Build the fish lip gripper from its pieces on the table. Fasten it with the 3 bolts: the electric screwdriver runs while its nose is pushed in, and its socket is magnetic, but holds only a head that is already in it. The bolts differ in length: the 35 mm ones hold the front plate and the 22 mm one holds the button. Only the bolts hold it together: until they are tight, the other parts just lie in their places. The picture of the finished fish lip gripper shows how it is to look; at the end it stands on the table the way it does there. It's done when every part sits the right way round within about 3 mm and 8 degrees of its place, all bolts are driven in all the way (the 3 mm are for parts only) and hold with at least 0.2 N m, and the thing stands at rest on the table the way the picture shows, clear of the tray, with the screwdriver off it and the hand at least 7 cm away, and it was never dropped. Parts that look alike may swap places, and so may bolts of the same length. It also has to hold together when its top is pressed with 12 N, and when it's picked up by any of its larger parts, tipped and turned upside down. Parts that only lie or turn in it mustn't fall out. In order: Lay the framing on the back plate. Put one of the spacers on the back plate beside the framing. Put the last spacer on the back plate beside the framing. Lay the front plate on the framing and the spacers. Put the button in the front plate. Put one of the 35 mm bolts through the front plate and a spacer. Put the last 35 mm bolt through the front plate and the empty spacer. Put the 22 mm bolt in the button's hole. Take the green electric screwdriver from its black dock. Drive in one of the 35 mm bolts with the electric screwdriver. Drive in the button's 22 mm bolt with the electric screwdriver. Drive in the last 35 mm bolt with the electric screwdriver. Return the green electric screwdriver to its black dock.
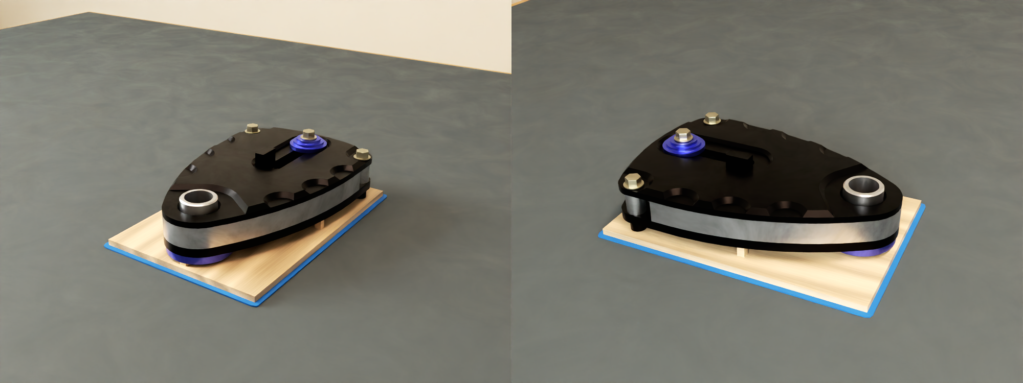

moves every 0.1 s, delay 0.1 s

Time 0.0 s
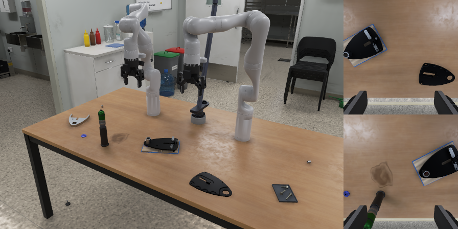C525 R446625629501600497582497442085e451536703 L522620570496600501581504441085e598539592

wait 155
R500500500500501500495
R494503503500506500500
R487507506500514500500
R481510509500522500500
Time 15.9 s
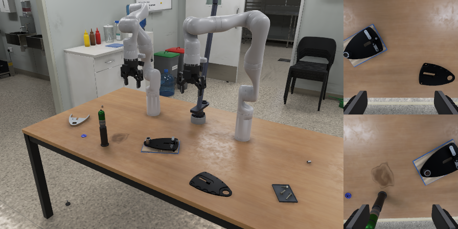C525 R445626629501600497578497437080e451536703 L522620570496600501581504441085e598539592

R478512510500526500500
R476513510500527500500
R475513511500528500500
R475513512500528500500
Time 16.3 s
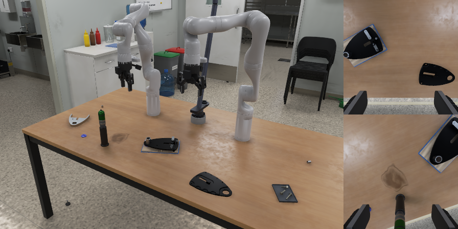C525 R436631633500600497549497413080e451535704 L522620570496600501581504441085e598539592

R474513514500528500500
R474513513499528500500
R475513512499528500500
R475512512500528501500
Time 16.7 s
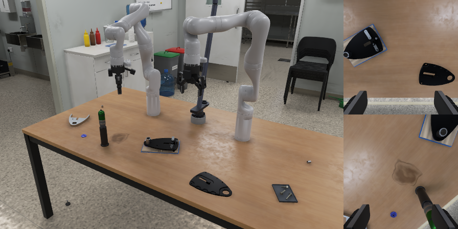C525 R427637638499600497509497400080e451535705 L522620570496600501581504441085e598539592

R475512511500528500500
R476511510500527500500
R476512511500528500500
R476513512500528501500
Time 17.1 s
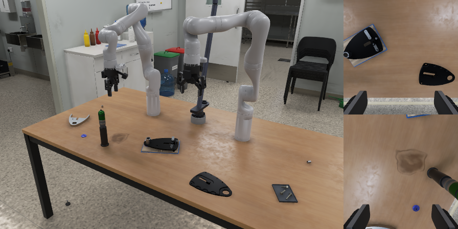C525 R418641641498600498472497404080e449536705 L522620570496600501581504441085e598539592

R476513511500528501500
R476513511500527500500
R476513511500527500500
R476513512500528500500
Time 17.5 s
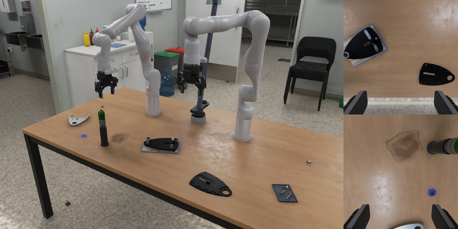C525 R408647644497600499436497424080e446537703 L522620570496600501581504441085e598539592

R475512511500528501500
R475513511500528500500
R475513510500528500500
R475513510500528501500
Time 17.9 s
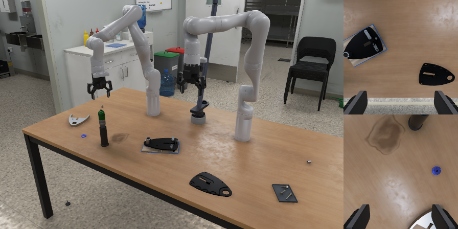C525 R396653648497600501408498461080e441538701 L522620570496600501581504441085e598539592

R476513510500527501500
R476512510500527501500
R475513511500528500500
R475512510498528501500
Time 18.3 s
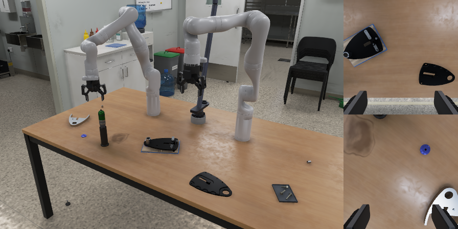C525 R385659652497600502400497502080e435540697 L522620570496600501581504441085e598539592

R476513512497528501500
R476511511495527502500
R477512511494526503500
R477511511493526504500
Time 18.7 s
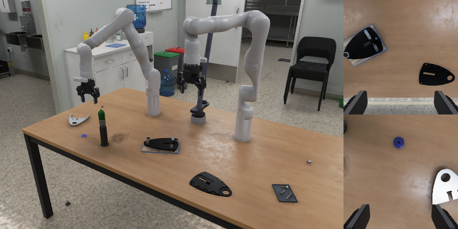C525 R373664656496600498409497542080e430542696 L522620570496600501581504441085e598539592

R477512510492526505500
R477512509491525508500
R478511509490525510500
R480509509490523511500
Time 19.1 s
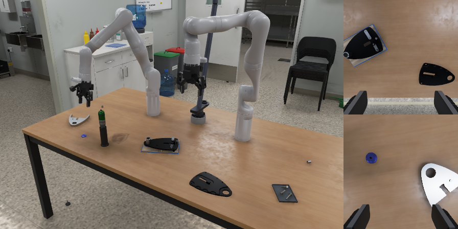C525 R362669660485598490432497573080e429543697 L522620570496600501581504441085e598539592

R481508508491521512500
R482507508493520513500
R483506507494518513500
R484506506495517513500
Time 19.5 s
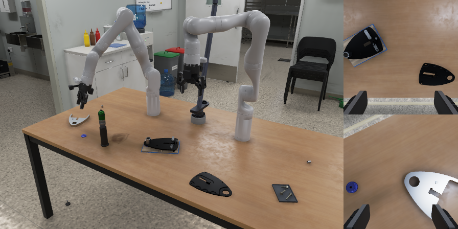C525 R353672665465593486459498591080e430542698 L522620570496600501581504441085e598539592

R483508507496517514500
R484509506497517514500
R485511507498517514500
R485513507498517514500
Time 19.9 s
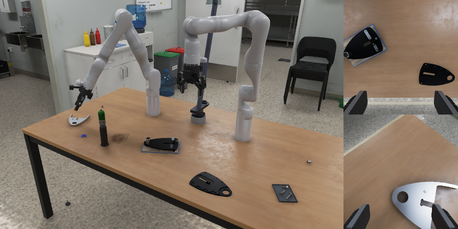C525 R346675668446584492484499599080e430544691 L522620570496600501581504441085e598539592

R485516508499517513500e491525448
R489519505500512510500
R494520502501507507500
R498514501
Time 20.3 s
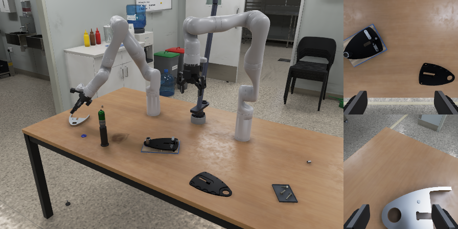C525 R340682672433574504505500600080e425553673 L522620570496600501581504441085e598539592

hold
R500499499500500501500
R500500499
hold
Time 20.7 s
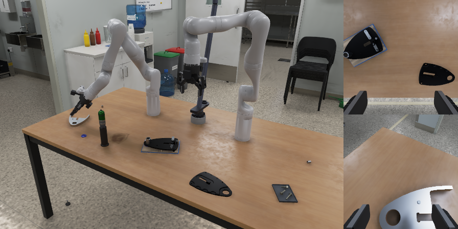C525 R340685672431573505507499600080e423556669 L522620570496600501581504441085e598539592

hold
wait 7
R500506500
R499516499
R499525498501500500500
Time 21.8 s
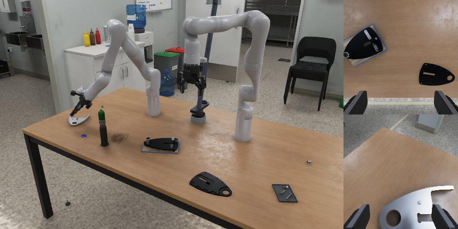C525 R340686671431573505507499600080e422557668 L522620570496600501581504441085e598539592

R498526497501500501500
R499524498
R499519499
R499514499
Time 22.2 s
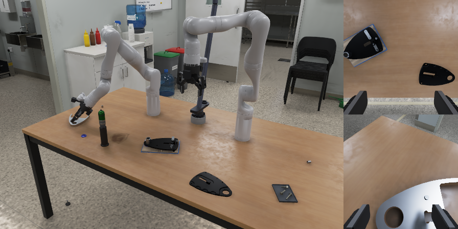C525 R339697670431572506507498600080e414566662 L522620570496600501581504441085e598539592

R500512499
R500508500
R499503500
hold
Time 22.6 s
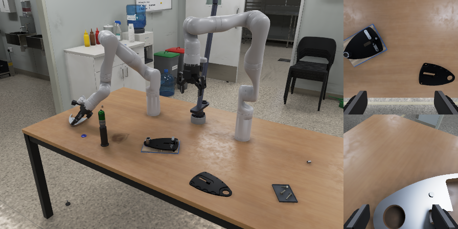C525 R339701670431572506507498600080e410571660 L522620570496600501581504441085e598539592

hold
R500500500501500500487
hold
R500500500500500500500
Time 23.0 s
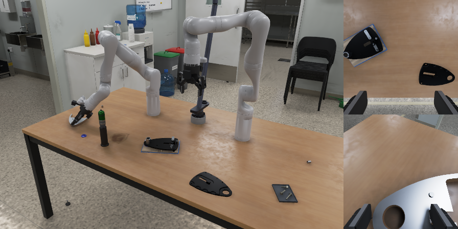C525 R339701670431572507507497600072e410571660 L522620570496600501581504441085e598539592

R500500499
hold
R500500499500500500494
hold
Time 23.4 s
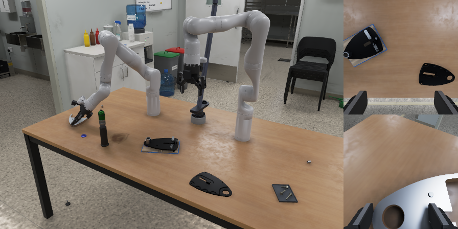C525 R339701670431572507507497600072e410571660 L522620570496600501581504441085e598539592

hold
hold
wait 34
R500495499 L499501500499497500495
R501482499 L496504501498488501500
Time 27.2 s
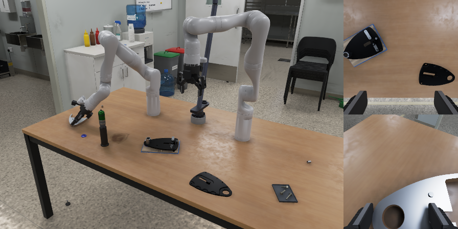C525 R339701670431572507507497600072e410571660 L522620570496600501581504441085e598539592

R504468500500501499500 L493506503497481502500
R511463499500502496500 L492507503497478502505e493495517
R519467496500502493500 L491507503496478501514e490495522
R524475495500503492500 L493506502496480501500e490496520
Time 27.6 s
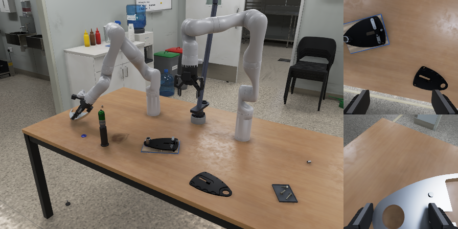C525 R343689669434575507508498600072e420561664 L520623571495600496594503466080e596538596

R527484494500504491500 L494505502496483501500e492497516
R529490493500504491500 L494505501497484501500e492498513
R528491492500503491500 L494505503497485501495
R528493491500503490500 L495505503497485500500e491499510
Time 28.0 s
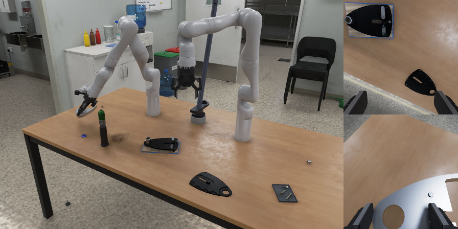C525 R354683667445583509513498599072e439553662 L517625572496599490600503491085e592537603

R529495490500504489500e536505480 L494506503497484500500e488500511
R530495490500504489500 L494505502496483500505
R531494489500505489500e522499497 L494506503496482500500e486501508
R534493487499505487500e515494506 L493506503496481499500
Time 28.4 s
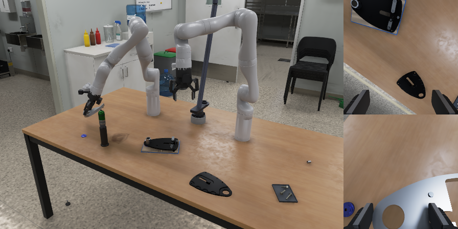C525 R364681663457590509517498599072e454553656 L515627573499599485599503512081e587537606

R536493485499505486500e509492511 L493507503497480499500
R537493484498505486500e503489516 L493507503496480498500
R537493482498505486500 L493507503496479498500
R538491481498505485500 L493507503497478498500
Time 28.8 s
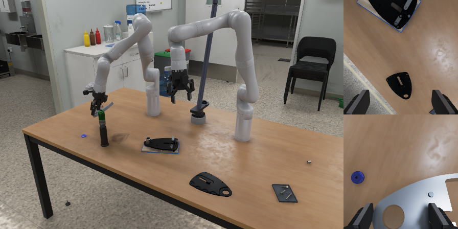C525 R380678656478597508524497597072e459550661 L512630575507598480590502544080e580539607

R540491479497505484500 L493507503497477498500
R541491477496506483500 L492509503497476497500
R542492474496506483500 L491509504497475496500
R542491472495506482500 L491509503497474495500
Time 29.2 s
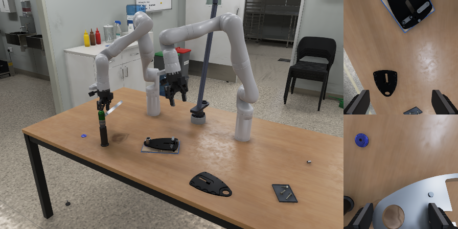C525 R397675647501600504532496595072e460547664 L509633576518596480569502573080e570542606

R544491471494506482500 L491509504497473495500
R545491471494507481500 L491510504498472495500
R546490469493507481500 L491510505499472495500
R545490468493506482500 L491510506499472495500
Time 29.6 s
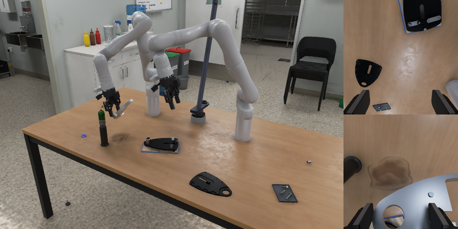C525 R415672635526596494539495592072e458547666 L505637579531594487534501594080e556549604

R544489466492506482500 L491510504499472495500
R543489465492507482500 L491510504500472495500
R541489464491507482500 L491510504501472495500
R540489463491507482500 L490510504502472495500
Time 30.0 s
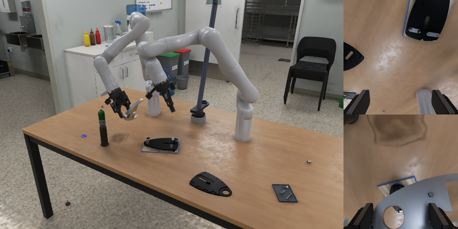C525 R433668620547586479547495588072e455547665 L501641581541591502493501600080e544557600

R537490463491506484500e493508488 L490510504502472495500
R534490465492506485500 L490510505502472495500
R527493472493505488500 L490509505503472496500
R518495481495504491500 L489510505504472496500
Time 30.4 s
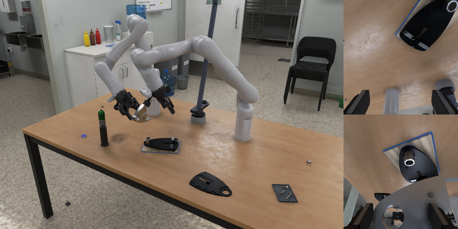C525 R448665606562570465553495585072e452550662 L496645584543588521453502588080e537566595

R509497490 L489509504504472497500
L489510504504472497500
R500499500500500499500 L489509504505472498500
L488509504505471498500
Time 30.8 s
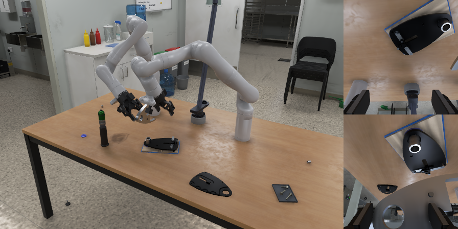C525 R452665602564566461555496584072e451551660 L491649586534584542422501562080e535571588

R500500500500500499500 L489509504505471499500
R500500500 L489508505505472500500
L489509504505472500500
L488509504505471500500e516486500
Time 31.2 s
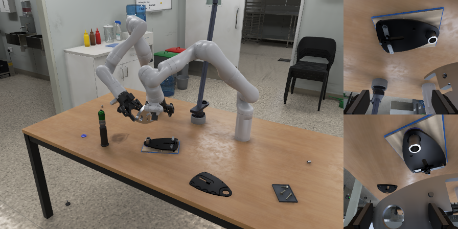C525 R452665602565565461555496584072e451551660 L485653588515580558403500525080e539570583

L488508504505471501500
L489508504505471502500
L489508503504471502500
L489508503504472503500
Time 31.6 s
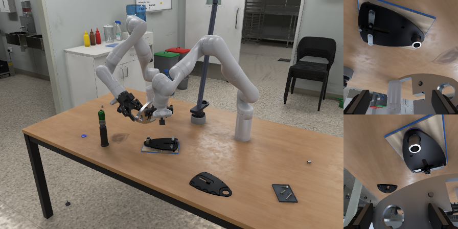C525 R452665602565565461555496584072e451551660 L480657589488575565402500482080e546564584

L489508503504472503500
L489508502504471503500
L489508503503471504500
L490508503503472504500
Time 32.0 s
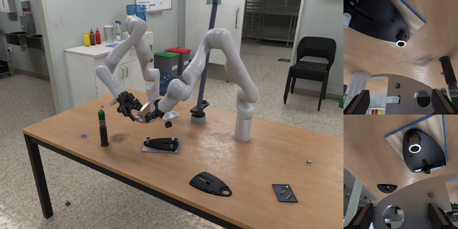C525 R452665602565565461555496584072e451551660 L475660590463570561414500448080e553557587

L492507503502476504500
L494506502501481503500
L498503501500489502500
hold
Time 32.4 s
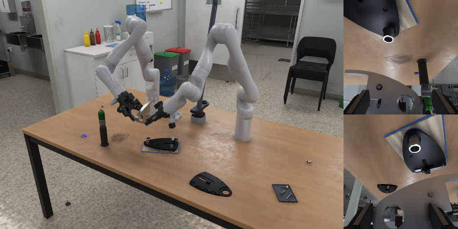C525 R452665602565565461555495584072e451551660 L471663590440566546439500421080e559551590

hold
hold
hold
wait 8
L496500502
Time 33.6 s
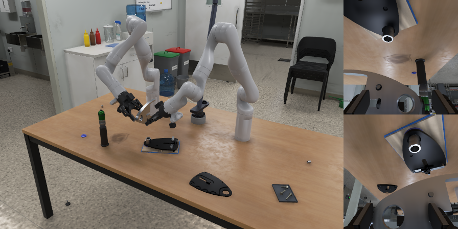C525 R452665602565565461555496584072e451551660 L471663590439565544440499420080e560551591

L488500506499501500500
L482500511
L481501513499501499500e488503509
L483500511
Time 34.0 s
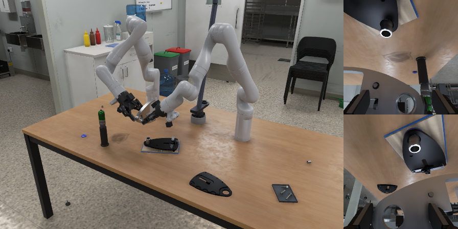C525 R452665602565565461555495584072e451551660 L466663594440566545439498421080e558551592

L487499508
L491499505
L493500506
L494500505
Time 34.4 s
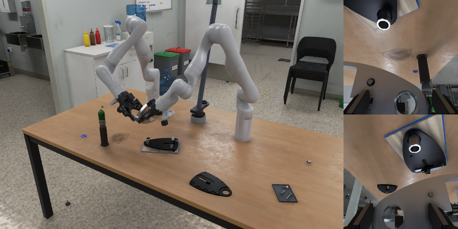C525 R452665602565565461555496584072e451551660 L461663597440567545439498421080e555552595

L497499501
hold
hold
L500500500500500500487
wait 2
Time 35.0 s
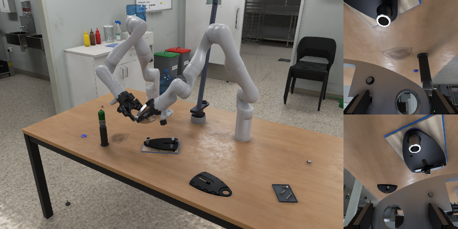C525 R452665602565565461555496584072e451551660 L460663598440567544439498421080e554552595

L500500499
hold
L500500499500500500494
hold
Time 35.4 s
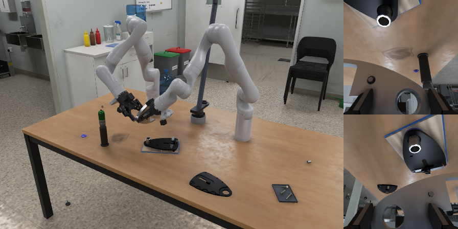C525 R452665602565565461555496584072e451551660 L460663598440567545439498421072e554552595

hold
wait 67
R500500501500500500514
R500500501500500500508
hold
